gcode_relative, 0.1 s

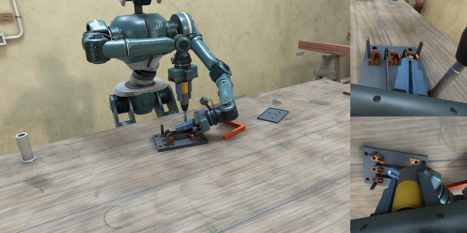R 435 20 166, 0 0 -100, -18 98 0, 35. L 463 -25 51, -43 -85 -30, -89 45 0, 3. Base. Camera 1364 -435 529, -84 37 -40, 43 90 -6

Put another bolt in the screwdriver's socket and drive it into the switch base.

T1 G91 G1 X0.0 Y0.3 Z8.5 A0.0 B0.0 C0.0 S20.2
T2 G91 G1 X0.0 Y0.0 Z0.0 A0.0 B0.0 C0.0 S0.0
